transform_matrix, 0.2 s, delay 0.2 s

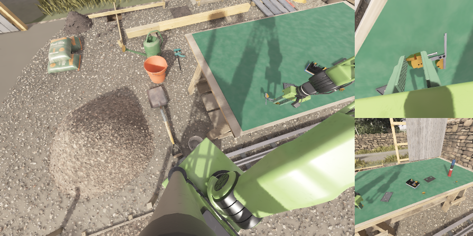R 682 58 49, -4 14 -99, -51 85 14, 31. Base. Camera -21 235 713, 25 26 -93, 72 -69 0
matrix: -0.859 -0.510 -0.038 0.682 -0.510 0.849 0.139 0.058 -0.039 0.139 -0.990 0.049; gripper: 0.031
base: 0.000 0.000 0.000

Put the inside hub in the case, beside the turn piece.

matrix: -0.859 -0.511 -0.037 0.682 -0.511 0.848 0.140 0.058 -0.040 0.139 -0.989 0.051; gripper: 0.000
